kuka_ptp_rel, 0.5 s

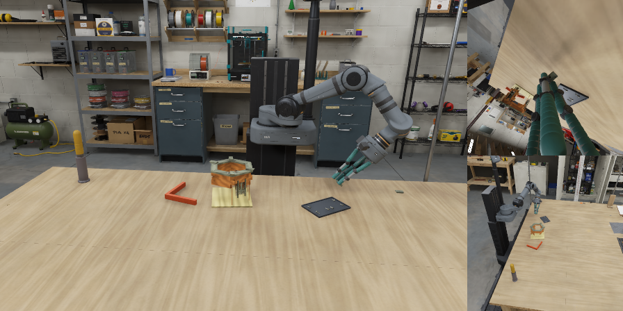R joints -26 -39 54 87 -44 94 -134, 380 260 55, -1 -66 -75, 0 75 -66, 19. Torso joints 679. Base. Camera 1678 -31 595, -94 -9 -33, -10 100 0

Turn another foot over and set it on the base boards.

PTP_REL {A1 -7.81, A2 6.67, A3 15.06, A4 -4.73, A5 -18.31, A6 13.87, A7 -5.46}
GRIP(15.7)
